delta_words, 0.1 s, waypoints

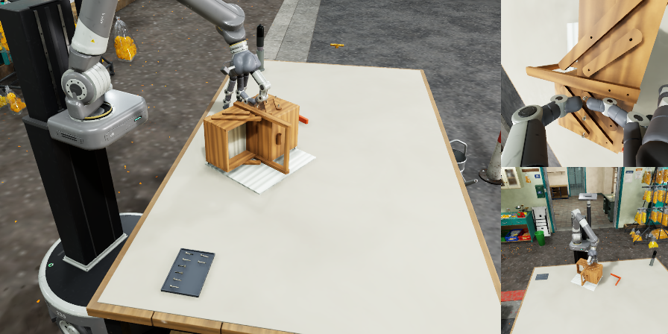R 19 653 1384, 31 91 -29, -66 42 62, 6, tips 0 -16 158, 30 125 157, 0 14 160, -30 122 159. Base. Camera 855, 0 55 84, 100 0 0

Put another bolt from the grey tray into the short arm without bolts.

R left 2 up 9 away 2 tipaway 0 open 2t500499500i500499501m500501500r500503497 B500500500
